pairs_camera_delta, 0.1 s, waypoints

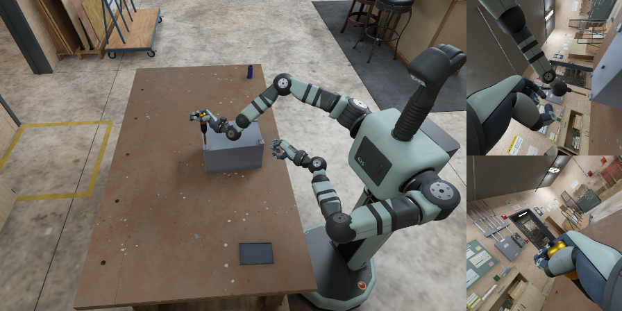R -184 -176 1297, -98 4 -19, -15 -79 60, 0, tips 13 34 101, 18 37 104, 4 31 101, -10 38 102. L 157 -18 1213, -79 22 57, 32 95 8, 6, tips 14 -26 91, 15 -53 92, 5 -37 62, -9 -34 55. Base. Camera 1251, 0 -67 -75

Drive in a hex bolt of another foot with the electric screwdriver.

R: position x=+0 y=-1 z=-1 rotation rx=+0.0 ry=+0.2 rz=-0.1 thumb thumb_x=+7 thumb_y=+19 thumb_z=-9 index index_x=-5 index_y=-27 index_z=-20 middle middle_x=+0 middle_y=-4 middle_z=-3 ring ring_x=+0 ring_y=+2 ring_z=+0 | L: position x=+0 y=+0 z=+0 rotation rx=+0.0 ry=-0.6 rz=-0.2 grip=-1 thumb thumb_x=+0 thumb_y=+0 thumb_z=+0 index index_x=+0 index_y=+0 index_z=+0 middle middle_x=+0 middle_y=+0 middle_z=-1 ring ring_x=+0 ring_y=+0 ring_z=-1 | base forward=+0 left=+0 turn_left=+0.0
